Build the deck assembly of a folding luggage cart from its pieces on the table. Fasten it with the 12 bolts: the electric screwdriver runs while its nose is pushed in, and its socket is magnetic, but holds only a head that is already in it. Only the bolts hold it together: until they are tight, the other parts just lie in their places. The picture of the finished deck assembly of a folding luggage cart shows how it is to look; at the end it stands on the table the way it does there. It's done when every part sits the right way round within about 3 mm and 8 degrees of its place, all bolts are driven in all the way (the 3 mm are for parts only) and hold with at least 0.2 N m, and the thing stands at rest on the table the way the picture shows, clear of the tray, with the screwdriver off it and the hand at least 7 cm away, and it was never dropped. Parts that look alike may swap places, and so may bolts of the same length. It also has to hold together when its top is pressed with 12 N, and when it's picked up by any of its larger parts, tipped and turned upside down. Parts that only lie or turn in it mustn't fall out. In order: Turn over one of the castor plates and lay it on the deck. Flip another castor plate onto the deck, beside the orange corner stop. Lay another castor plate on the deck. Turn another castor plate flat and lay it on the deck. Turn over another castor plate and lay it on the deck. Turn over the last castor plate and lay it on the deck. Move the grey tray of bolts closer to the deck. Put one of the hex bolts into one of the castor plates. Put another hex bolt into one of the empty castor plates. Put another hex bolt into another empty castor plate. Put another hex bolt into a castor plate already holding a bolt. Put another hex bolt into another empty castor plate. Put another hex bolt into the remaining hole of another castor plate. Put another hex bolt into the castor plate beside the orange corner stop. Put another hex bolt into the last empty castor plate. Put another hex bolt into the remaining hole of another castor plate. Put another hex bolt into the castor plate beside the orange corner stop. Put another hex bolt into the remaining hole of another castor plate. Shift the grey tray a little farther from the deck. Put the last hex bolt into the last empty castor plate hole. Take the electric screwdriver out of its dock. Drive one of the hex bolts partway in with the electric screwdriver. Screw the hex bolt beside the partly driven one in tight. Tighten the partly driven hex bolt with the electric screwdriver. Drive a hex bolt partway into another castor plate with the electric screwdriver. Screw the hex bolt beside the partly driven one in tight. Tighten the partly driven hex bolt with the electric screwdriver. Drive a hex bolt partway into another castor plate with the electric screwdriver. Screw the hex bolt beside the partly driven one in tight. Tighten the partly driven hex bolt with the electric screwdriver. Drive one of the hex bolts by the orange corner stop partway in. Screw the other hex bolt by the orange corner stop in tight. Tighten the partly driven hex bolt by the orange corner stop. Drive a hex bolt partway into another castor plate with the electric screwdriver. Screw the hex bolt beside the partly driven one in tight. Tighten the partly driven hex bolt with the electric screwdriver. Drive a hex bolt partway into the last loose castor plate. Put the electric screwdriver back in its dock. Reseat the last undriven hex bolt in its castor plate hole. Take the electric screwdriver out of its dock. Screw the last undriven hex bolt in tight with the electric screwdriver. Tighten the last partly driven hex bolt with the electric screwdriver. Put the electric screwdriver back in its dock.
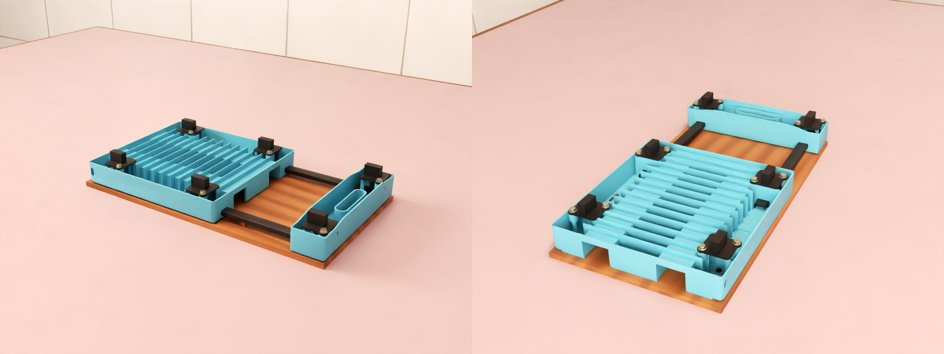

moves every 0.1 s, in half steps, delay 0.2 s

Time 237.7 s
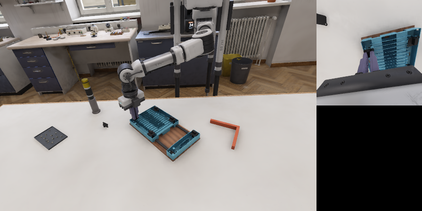C536 R461630406500600501575499566007e544556439

R500514500
R500508500
R501504498
R501504498
hold
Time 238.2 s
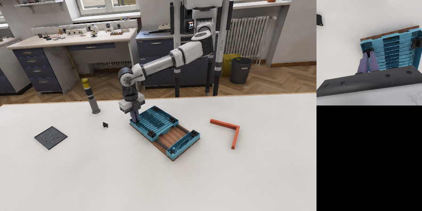C536 R461633406500600501575499566007e543558439

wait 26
R500500500500500500514
R500500500500500500509
hold
hold
hold
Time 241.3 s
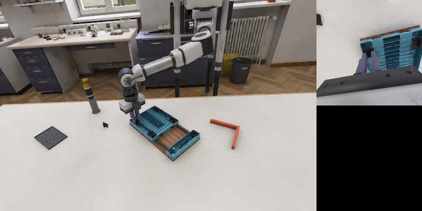C536 R461633406500600500575500566020e543558439

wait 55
R500496500
R500488500
R500474500
R500460500
R500460500
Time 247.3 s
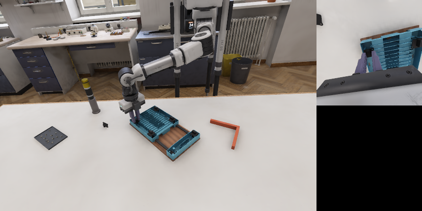C536 R461632406500600501575499566016e544557439

R500470500
R500482500
hold
hold
hold
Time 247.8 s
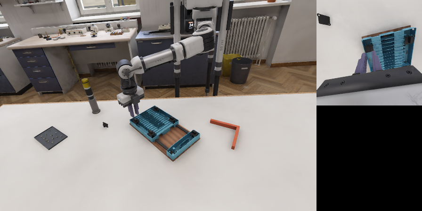C536 R461624406500600500575500566016e544553439

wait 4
B501498500
B502494500
B503490500
B504486500
B505481500
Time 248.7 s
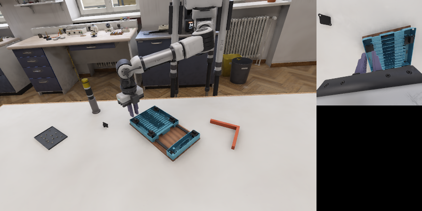C536 R460624405500600500575500566016e542554438

B506477500
B507473500
B508470500
B510466500
B511464500
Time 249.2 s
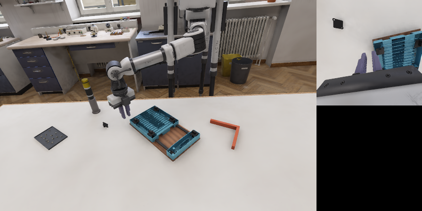C536 R448624403500600500575500566016e529554436

B511461500
B511459499
B511458499
B512457500
R500500500 B513455500
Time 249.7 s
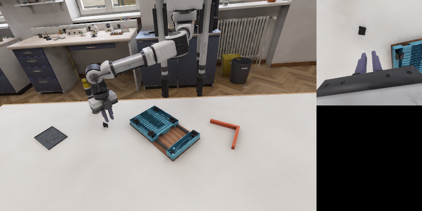C536 R427624399500600500575500566016e508554431

B513455500
B513455500
B512456500
B512457500
B512458500
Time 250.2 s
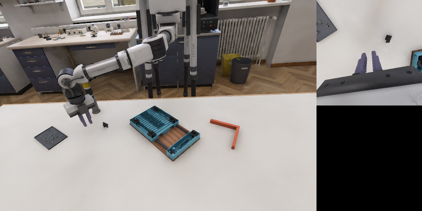C536 R403624393500600500575499566016e484554425

B511459500
B510462500
B510465499
B509468499
B508471500
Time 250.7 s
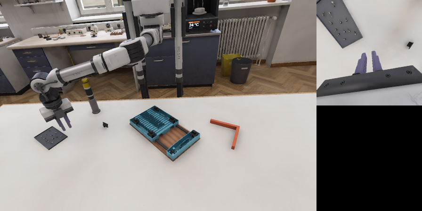C536 R381624389500600500575499566016e463554421

B507475500
B506479500
B505483500
B504487500
B503491500
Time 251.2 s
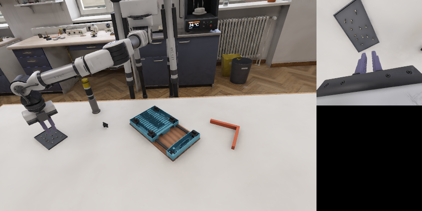C536 R367624385500600501575499566016e450554418

hold
hold
hold
hold
hold
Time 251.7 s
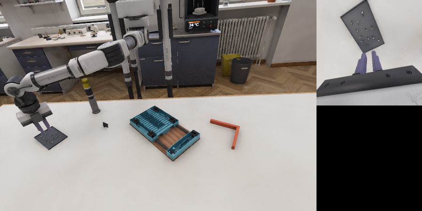C536 R364624385500600501575499566016e447554417

hold
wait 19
R500500500500500500530
R504492501
R509484505
R524478512502488491500
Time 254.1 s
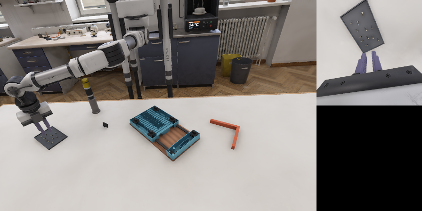C536 R365624385500600501575499566016e448553417

R541478519503474481500
R561484527502462470500
R574492533500454463500
R584498537498450459500
R589504538495448456500
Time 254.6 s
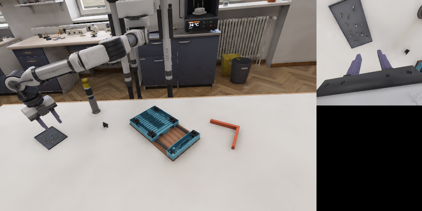C536 R377619390519598504555487583046e450548417

R592508540490450455500
R591510545488452456500e507480501
R592514543485454456500e502468504
R592516540482456456500
R581520537481464461500
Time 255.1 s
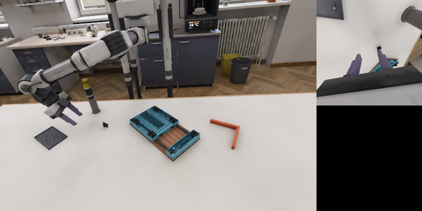C536 R401621401552585511507484598046e453542418

R568518531483470467500
R550514524486478476500
R534510515493486484500
R518506507496494492500
hold
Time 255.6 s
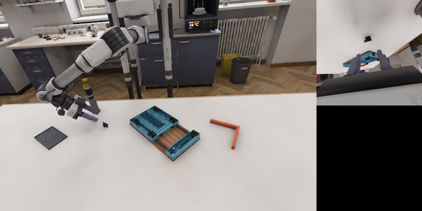C536 R417625408569571515480499598046e454542417

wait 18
R500502500
R502506501
R504514501
R507526501
R509536502500498500500
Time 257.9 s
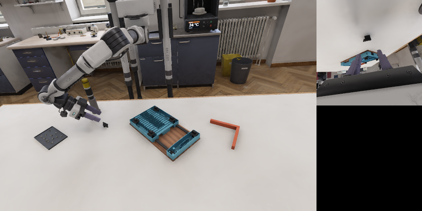C536 R418626409570570515479500598046e454542417

R506540502
R506540502
R502534501
R500526500
R500516500500500500500
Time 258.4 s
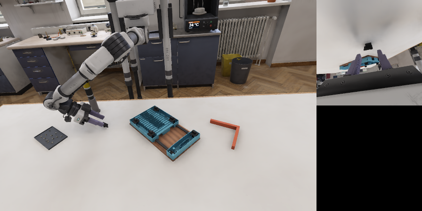C536 R419636409570570516478500598046e454548417

R500510500
hold
R500502500
R500500500500500500460
R500500500500500500460
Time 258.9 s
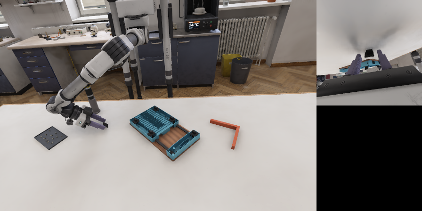C536 R419639409570570516478500598046e453550417

R500500500500500500460
hold
R500500500500500500467
hold
hold
hold
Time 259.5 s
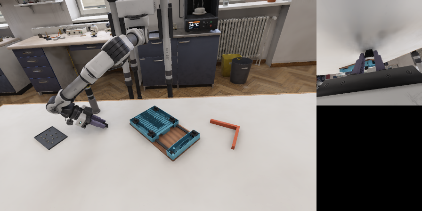C536 R419639409570570516478500598026e453550417

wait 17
R501496498
R501486498
R504476495494496498500
R512474486480488496500
R515478479465478495500
R518486476453470494500
R519490474444466495500
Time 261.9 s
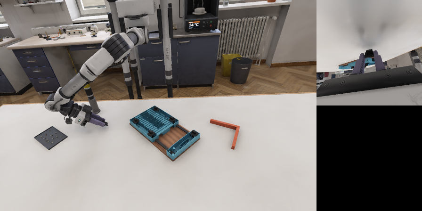C536 R421635407570570513473510596026e455545417

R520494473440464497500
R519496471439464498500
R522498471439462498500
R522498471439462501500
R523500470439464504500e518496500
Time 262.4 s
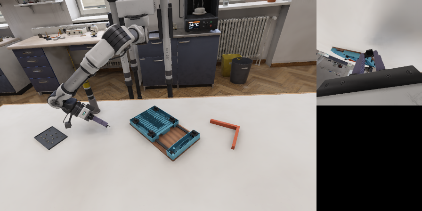C536 R426633400571571499447555565026e456538418

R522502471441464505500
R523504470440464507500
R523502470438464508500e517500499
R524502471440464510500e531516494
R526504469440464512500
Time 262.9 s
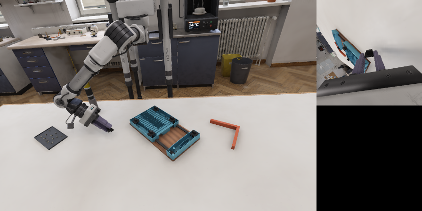C536 R432633392571569484431572506026e460537418

R524506468439466514500
R524506468439466514500
R523506470439466517500
R523506467441468518500
R523508467441468521500
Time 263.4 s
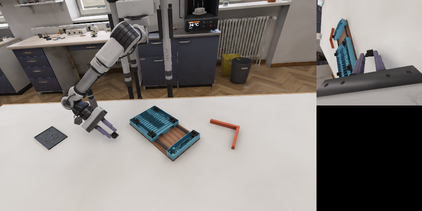C536 R438634383570564469431550448026e465538417

R524508468444470521500e532530496
R522510474451476519500e538538495
R515512482464482515500
R506514490481492507500
R501516496
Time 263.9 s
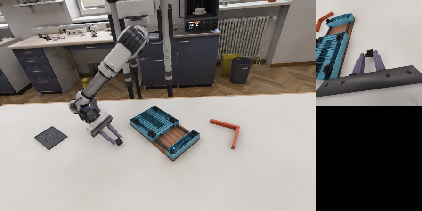C536 R444637376569558457444505417026e471544416

R500514500
R500508500
R501508498
hold
hold
